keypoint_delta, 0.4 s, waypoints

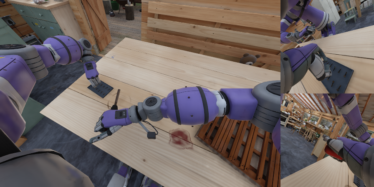R -144 398 93, -56 81 -19, -82 -57 -3, 0, tips 66 95 79, 22 49 86, 5 44 80, -12 41 73. L -276 449 377, 6 99 -15, -40 16 90, 4, tips 18 -33 106, 18 -61 108, 6 -43 74, -10 -40 66. Base. Head 25 55. Camera 491, 0 82 57, 100 0 0

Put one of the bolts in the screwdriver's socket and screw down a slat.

R500499500500501500500501500t497501500i500498494m500501493r500500495 L501511495497501508491504515t500500500i500500500m500500500r500500500 B500500500
